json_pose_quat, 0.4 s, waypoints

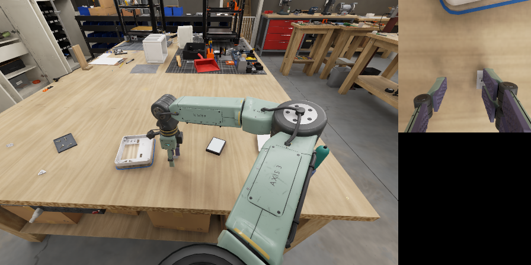R 670 132 33, 0 1 -100, 100 -2 0, 49. Base. Camera 240 4 558, 75 3 -66, 5 -100 0
{"arm": {"position": [0.670, 0.132, 0.033], "rotation": [0.002, -0.714, -0.700, -0.002], "gripper": 0.049}, "base": [0.000, 0.000, 0.000]}

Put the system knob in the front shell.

{"arm": {"position": [0.694, 0.123, 0.065], "rotation": [0.003, -0.714, -0.700, -0.001]}}
